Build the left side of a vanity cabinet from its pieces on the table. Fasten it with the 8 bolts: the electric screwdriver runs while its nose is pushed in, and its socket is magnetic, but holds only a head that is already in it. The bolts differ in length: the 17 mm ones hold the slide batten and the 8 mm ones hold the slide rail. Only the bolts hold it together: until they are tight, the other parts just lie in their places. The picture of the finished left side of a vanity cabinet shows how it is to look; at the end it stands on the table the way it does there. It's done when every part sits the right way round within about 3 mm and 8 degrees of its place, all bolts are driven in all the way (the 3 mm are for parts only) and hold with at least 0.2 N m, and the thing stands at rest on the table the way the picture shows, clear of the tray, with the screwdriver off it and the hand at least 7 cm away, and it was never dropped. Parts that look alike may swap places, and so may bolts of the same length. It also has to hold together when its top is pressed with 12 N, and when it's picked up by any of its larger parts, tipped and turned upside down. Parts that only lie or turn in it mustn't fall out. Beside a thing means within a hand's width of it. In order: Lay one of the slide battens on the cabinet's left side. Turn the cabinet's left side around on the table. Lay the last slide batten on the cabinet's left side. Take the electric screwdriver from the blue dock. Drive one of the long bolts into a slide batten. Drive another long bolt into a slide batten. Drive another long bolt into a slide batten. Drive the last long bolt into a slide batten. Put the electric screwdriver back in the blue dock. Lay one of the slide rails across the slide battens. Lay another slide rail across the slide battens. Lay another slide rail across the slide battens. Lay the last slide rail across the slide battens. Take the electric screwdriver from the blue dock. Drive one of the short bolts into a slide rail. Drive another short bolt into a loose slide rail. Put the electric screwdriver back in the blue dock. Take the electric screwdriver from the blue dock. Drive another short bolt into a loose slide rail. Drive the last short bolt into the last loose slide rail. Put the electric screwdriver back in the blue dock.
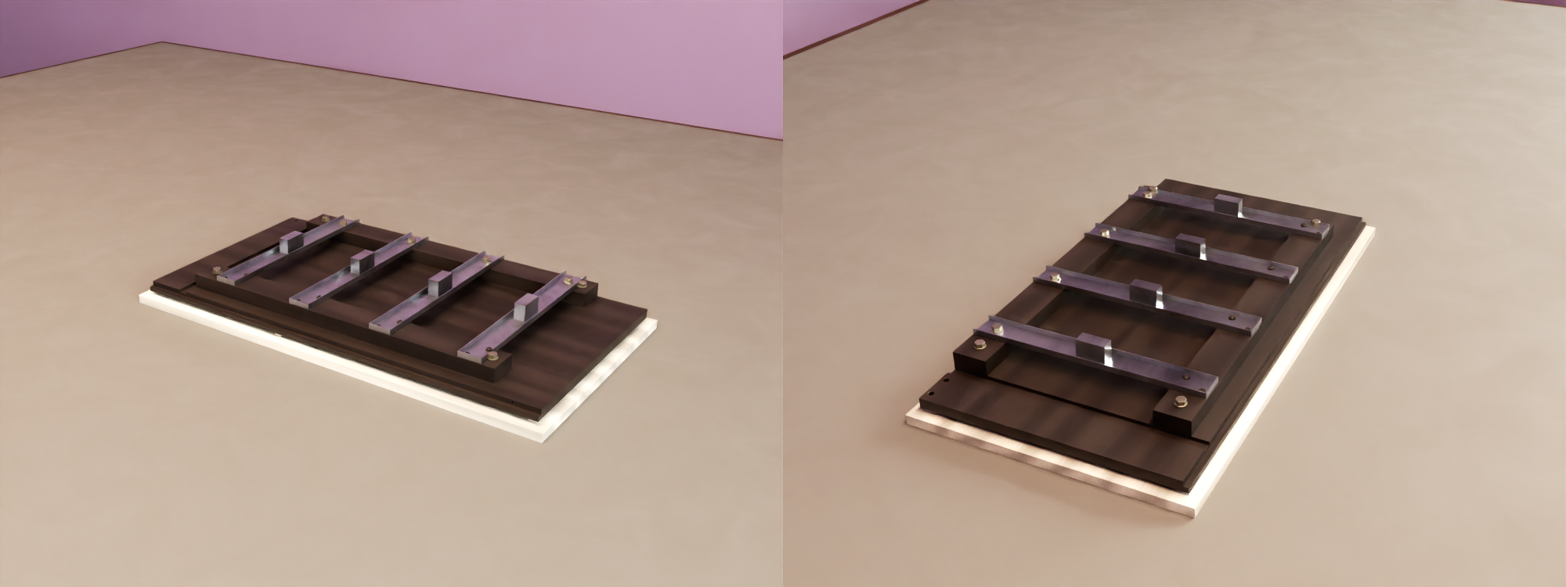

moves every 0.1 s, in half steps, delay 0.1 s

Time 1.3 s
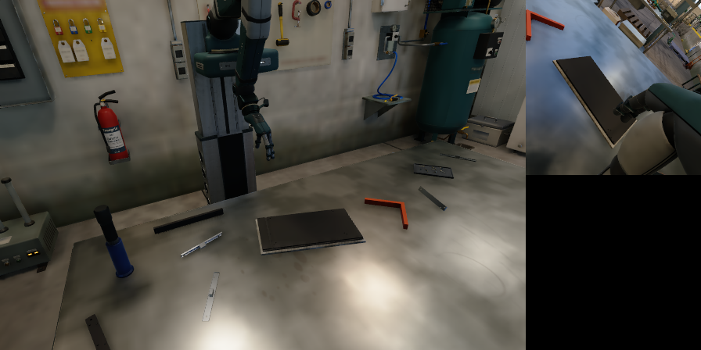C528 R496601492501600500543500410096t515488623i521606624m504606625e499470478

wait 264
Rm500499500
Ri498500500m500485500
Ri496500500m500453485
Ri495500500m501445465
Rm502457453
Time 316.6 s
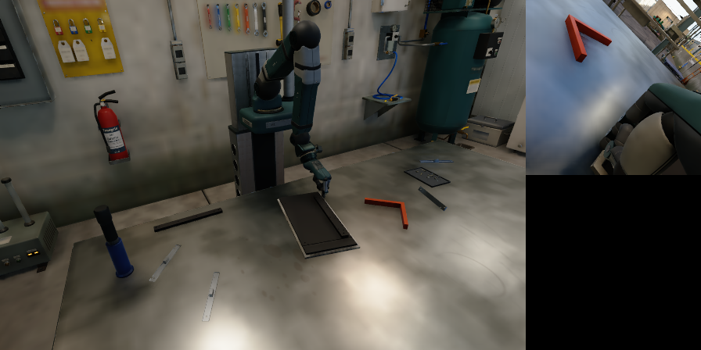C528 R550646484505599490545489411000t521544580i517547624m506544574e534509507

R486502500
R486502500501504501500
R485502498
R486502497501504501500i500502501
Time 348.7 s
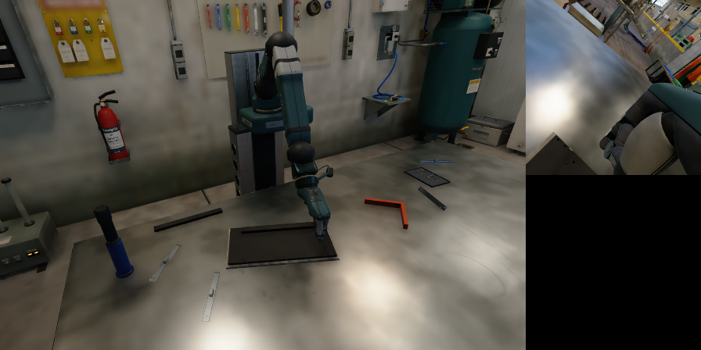C528 R526630406502599486512486402000t521544580i517548625m506544574e511514497

R397504539500518500500
R398502543500518500500
R398504546501518501500
R399502547501518501500
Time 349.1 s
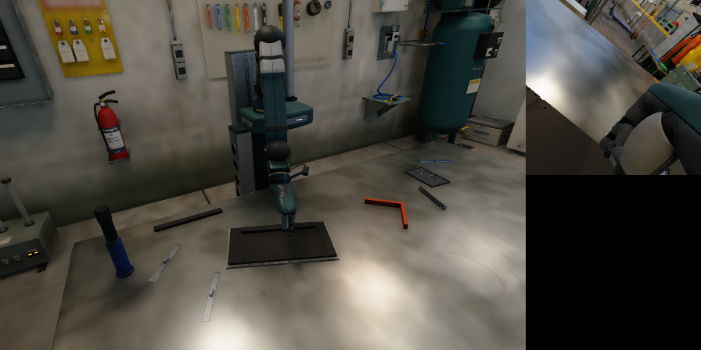C528 R505631415500599485499485401000t521544580i517548625m506544574e502509499

R401504546501518501500
R403502552500518500500
R405502559500518500500
R409504566501520501500
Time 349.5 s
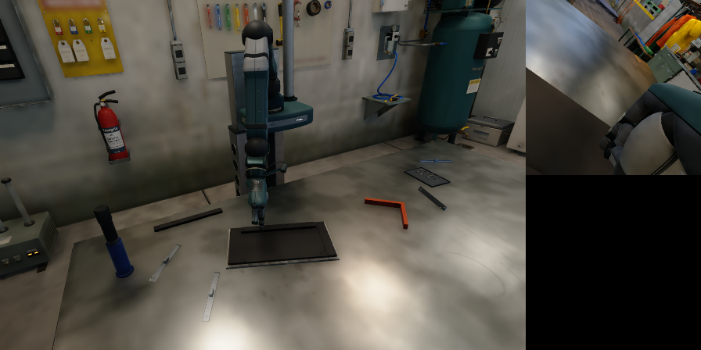C528 R488631424498599486487486402000t521544580i517548625m506544574e493505503

R411508569501520501500
R417508569500520500500
R420506572500520500500
R422506581501520501500
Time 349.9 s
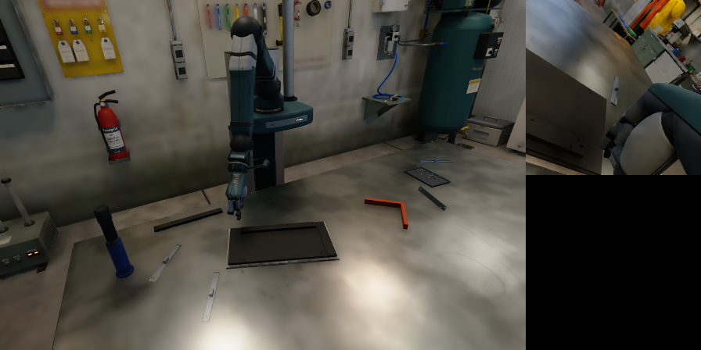C528 R471632439497599486473485405000t521544580i517548625m506544574e484502507

R425508586501520501500
R427510592501522501500
R434510594500522500500
R444510590500520500500
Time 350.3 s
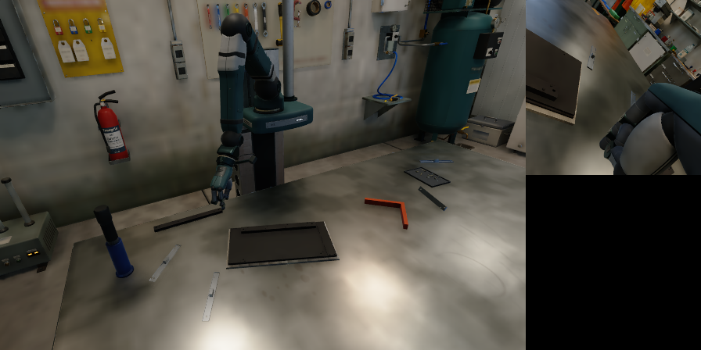C528 R456634457494599487459486410000t521544580i517548625m506544574e475501512

R453512579501518501500
R468522554503512500500
R482532530501508499500
R491538514500504500500
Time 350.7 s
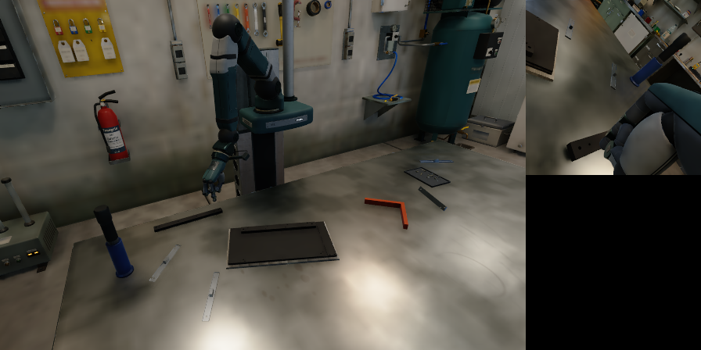C528 R448639471493599488449486415000t521544580i517548625m506544574e469503513

R494534505
R497520503
R499508501
hold
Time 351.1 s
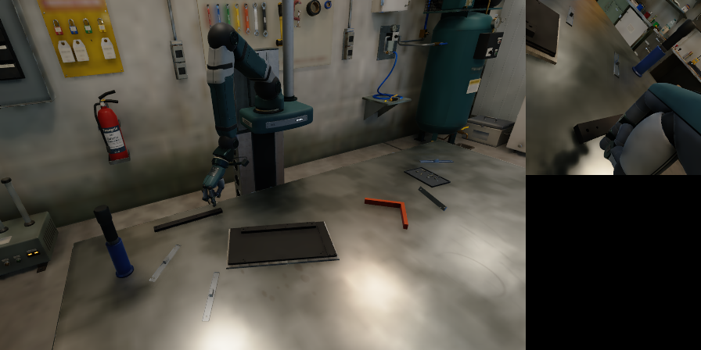C528 R448643472493599488449486415000t521544580i517548625m506544574e467507510

hold
hold
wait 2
R500504500
R500512500
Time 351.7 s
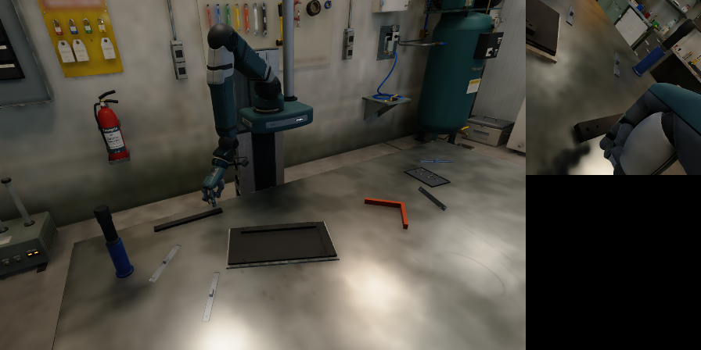C528 R448644472493599488449486415000t521544580i517548625m506544574e466508510

R500518500
R503518500
R503512497500498500500
R506508495i500499500
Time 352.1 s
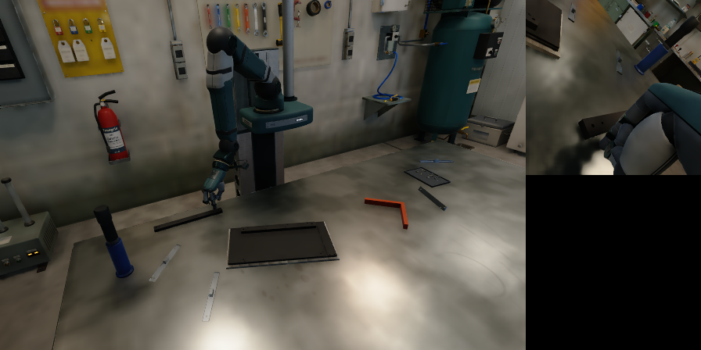C528 R448646472493599488449486415000t521544580i517548624m506544574e466510509

R508508488501496499500
R509508483501496499500i500501500
R512506475500494500500
R515504467500492500500i500502501
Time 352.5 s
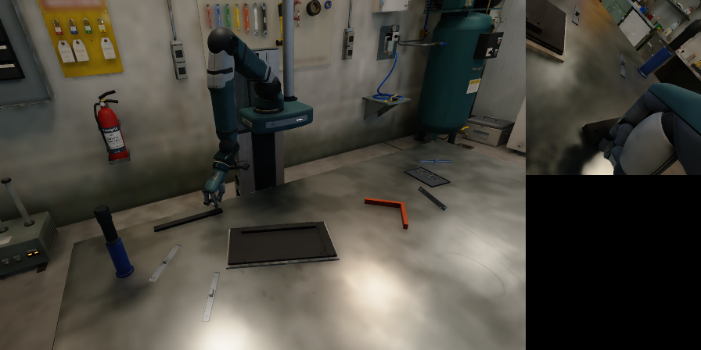C528 R449647468493599488451486414000t521544580i518544623m506544574e467510508

R517502460500492500500i499505502
R516504455500492500500
R514504454500492500500
R514504451500492500500
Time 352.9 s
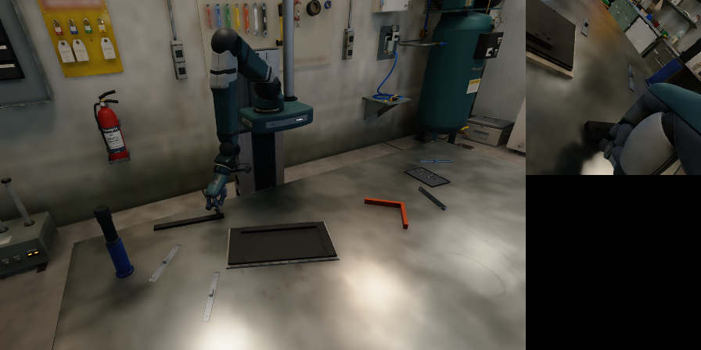C528 R452646460494599487456486411000t521544580i518545624m506544574e471511505

R513506450500492500500i499505502
R512506451500494500500i499506502
R507506452500494500500i499507502
R505506452
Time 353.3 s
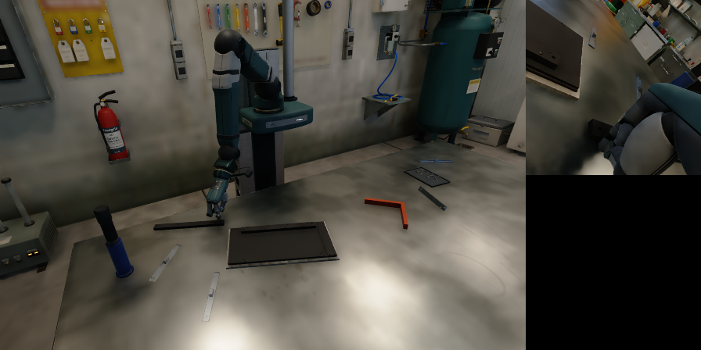C528 R454646450494599487461486409000t521544580i518545624m506544574e473513503

R502506452500496500500i499508503
R499506455i499507502
R497508456500498500500i499508502
R493508454500498500500i499507502
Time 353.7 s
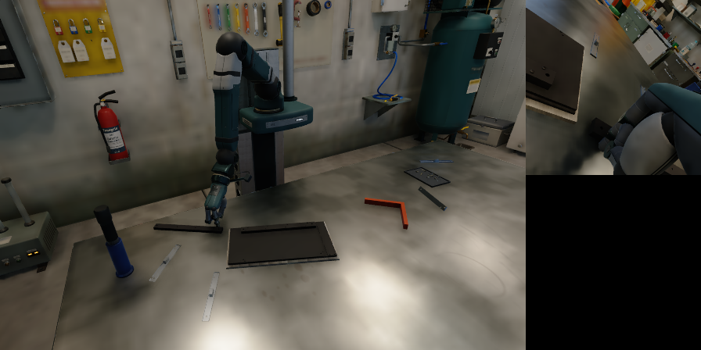C528 R454646440495599487463486408000t521544580i518544622m506544574e474515501

R489508453
R487508454i498511504
R487508460
R487506466
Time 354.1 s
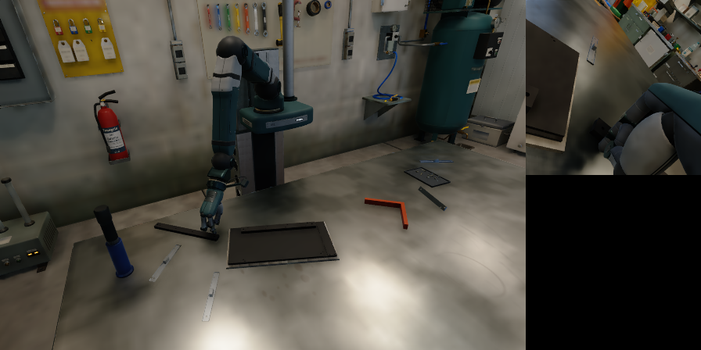C528 R452646432495599487463486408000t521544580i518544622m506544574e474518499

R489500477i498512504
R496492493
R500476503i498509503
R501458504i500497499
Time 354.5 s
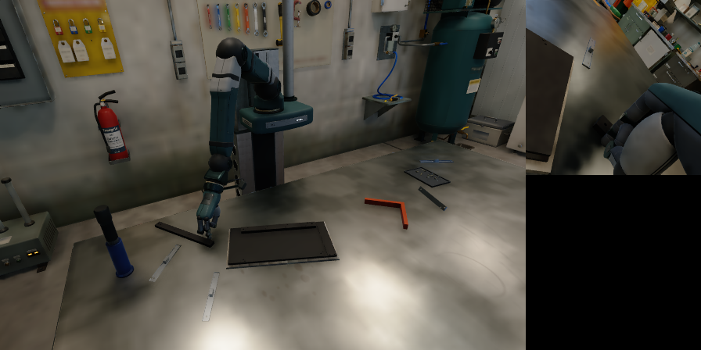C528 R451643430495599487463486408000t521544580i516556627m506544574e475517500

R501448501i501493498
R500452500i501495499
R500466500i501496499
R500484500
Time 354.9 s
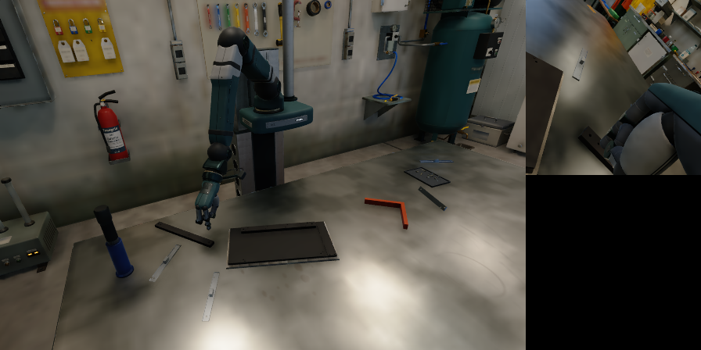C528 R451635430495599487463486408000t521544580i517549625m506544574e476509504

hold
hold
hold
hold
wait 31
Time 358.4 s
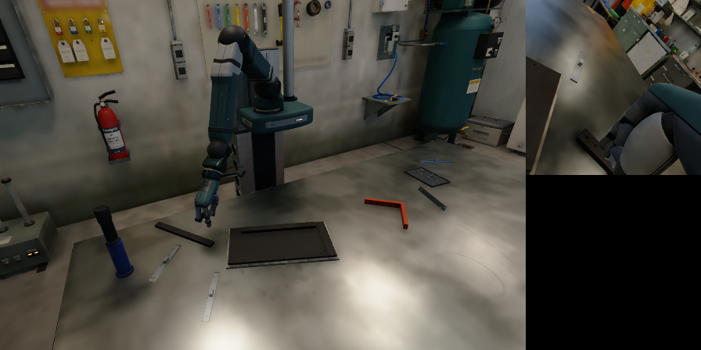C528 R451635430495599487463486408000t521544581i517549625m506544574e476509504

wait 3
Ri499501501
Rt499500511i498512503
Rt498490531i497529504
Rt495464543i498548501
Rt495448532i499547497
Rt497455514
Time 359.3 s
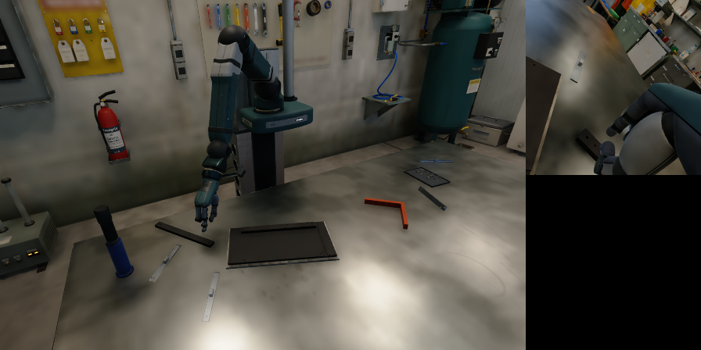C528 R451635430495599487463486408049t516506625i515597626m506544574e476509504

Rt499476501i501515496
Rt500489498
hold
hold
hold
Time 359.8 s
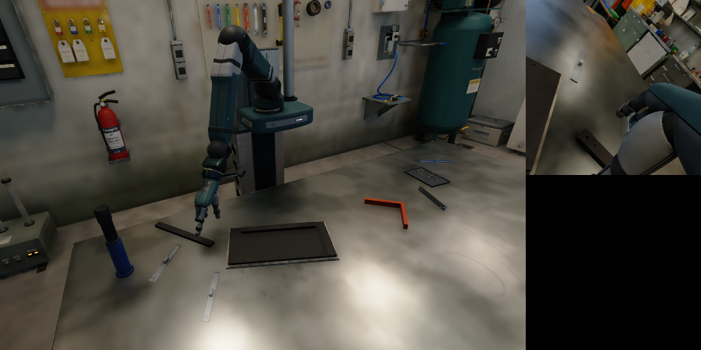C528 R451635430495599487463486408071t515488623i516605624m506544574e476509504

R493502501503500500500t500508501i500486502
R472506505504504499500t500511501i500482498
R446510509507508499500t500513500i500484496
R422512513509512497500t500511497i500488486
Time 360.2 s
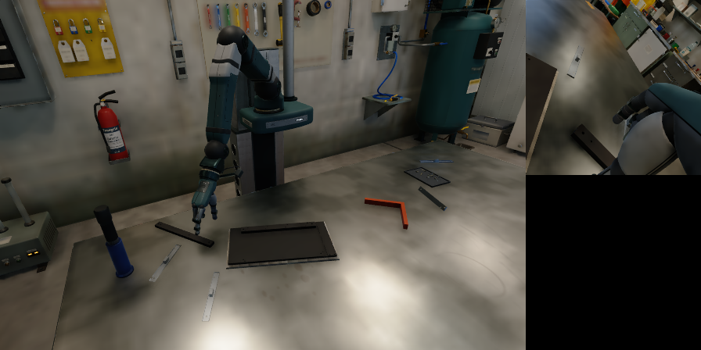C528 R446636431495599490461489409052t516499624i516588623m506544574e474510504

R409514517513514496500t500511491i501489485
R404514524513516496500t500513483i501490488
R413514527510514496500t500510485i500497494
R434510523509510497500t500510490i500498499
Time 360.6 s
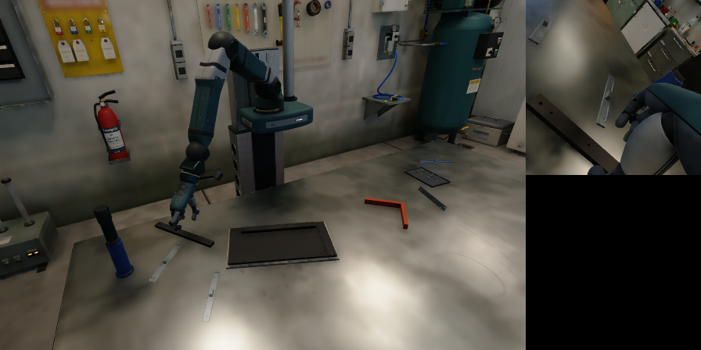C528 R426639436498600499450498413030t516516608i516576607m506544574e465514506

R458508517506506497500t500503497i500498500
R480504508t500504499
R493500504500502500500i500498499
Rt501506498i501495498m500500497
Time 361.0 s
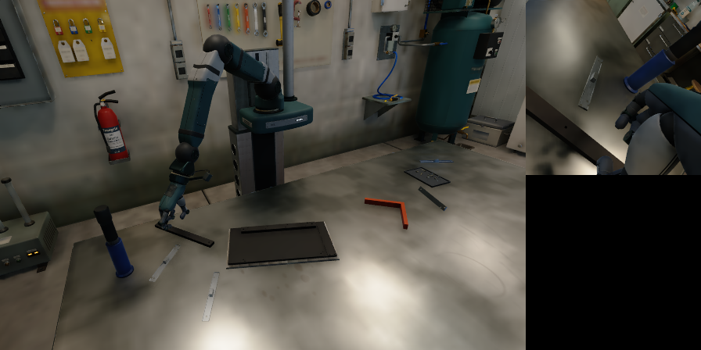C528 R422640438498600501448500414024t516520607i516574607m506544574e462515507

Rt501508498i501492497
Ri501493499m500500497
Rt500497501i499504502m500500502
hold
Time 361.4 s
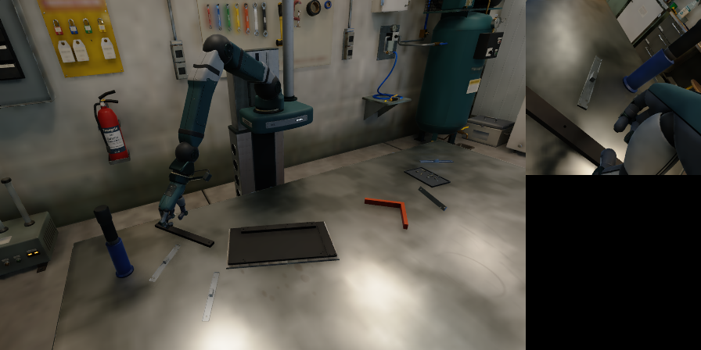C528 R422640438498600501448500414015t517526605i517568606m506544572e462515507

hold
hold
hold
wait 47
R504508496500498500500
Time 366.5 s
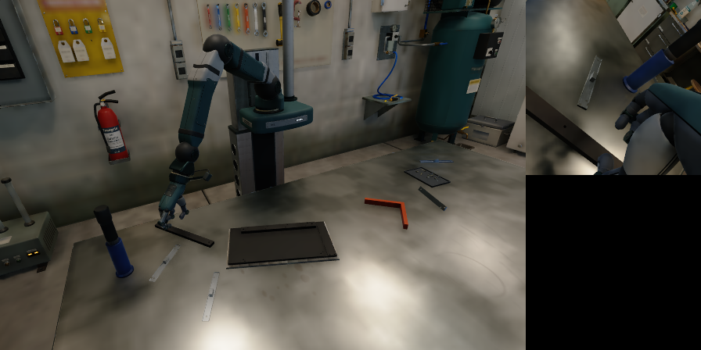C528 R422640438498600501448500414023t517521606i516574608m506544574e462515507

R515522489500496500500
R523532487500494500500
R523536487500494500500
R517534489
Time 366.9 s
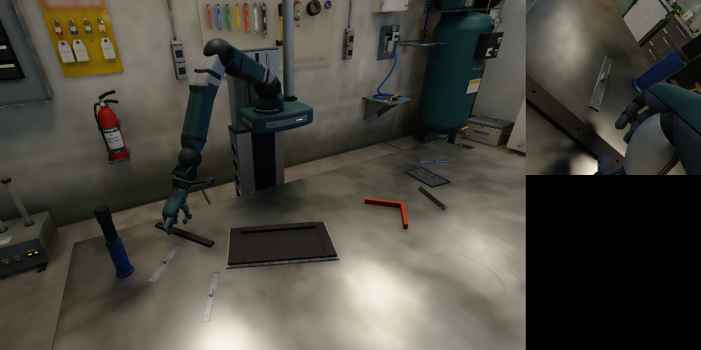C528 R426646435498600501452500413023t517521606i516574608m506544574e463519504

R512532495
R506522497
hold
R500502500
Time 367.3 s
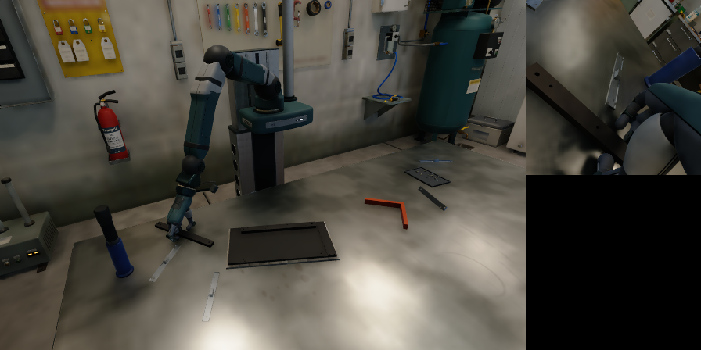C528 R427650435498600501452500412023t517521606i516574608m506544574e463523502

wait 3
R501502501
R503506500
R503506500
hold
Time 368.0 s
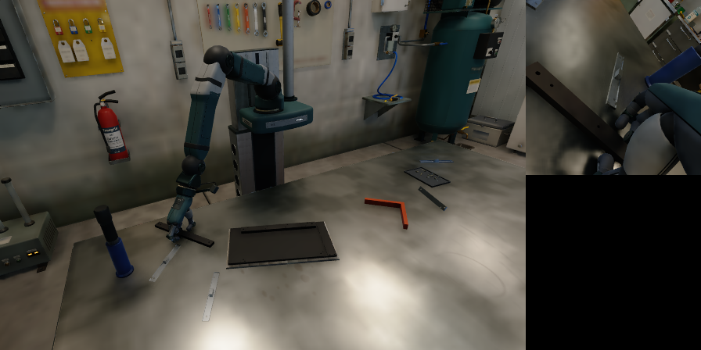C528 R427651435498600501452500412023t517521606i516573607m506544574e463524502

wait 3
Rt500503500i500497501
Rt500502500i500498500
Rt500504499i500496499m500500497
Rt501506499i501495499
Rm500500497
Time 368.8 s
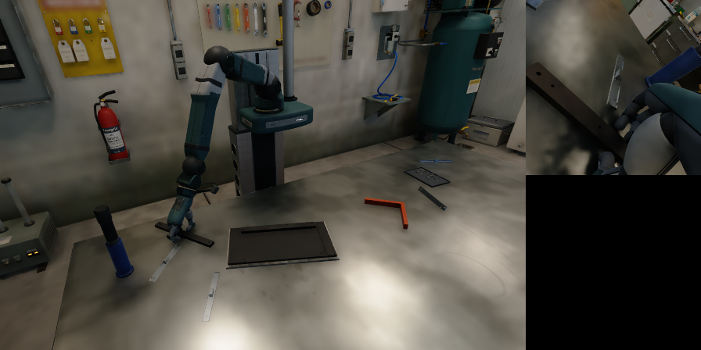C528 R427651435498600501452500412018t517524606i517570606m506544572e463524502

Ri500496499m500500497
R500504500t500503500i500497500m500500497
Rt500501500m500500497
Rt500499501i500500501m500500497
Ri500502501m500500497
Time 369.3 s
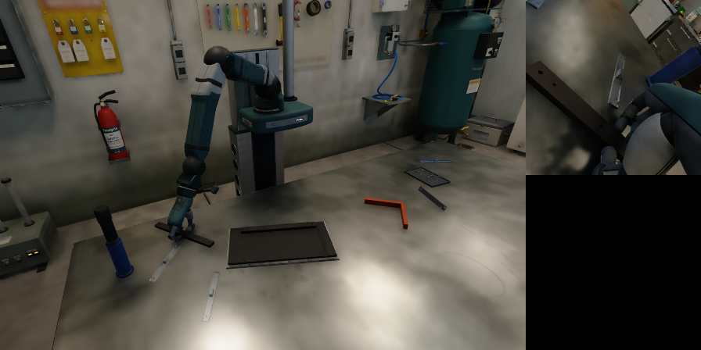C528 R427651435498600501452500412011t517529605i518566606m506544568e463524502

Rt500502500i500499501
Rt500504499i500497500
Rt500505499m500501498
Ri501496499
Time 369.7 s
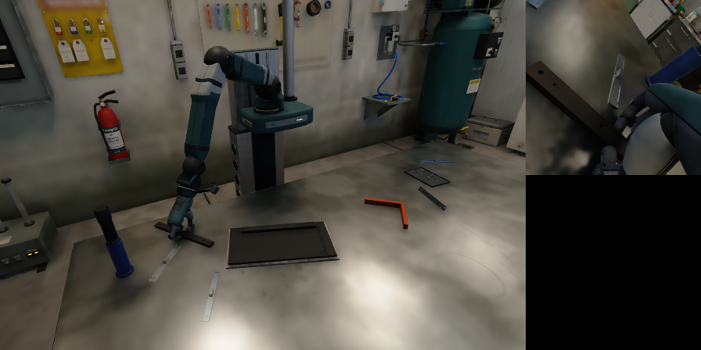C528 R427651434498600501452500412009t517531605i518565606m506544565e463524502

R500504503t501504499m500501498
Ri501496499
hold
Ri500495499
hold
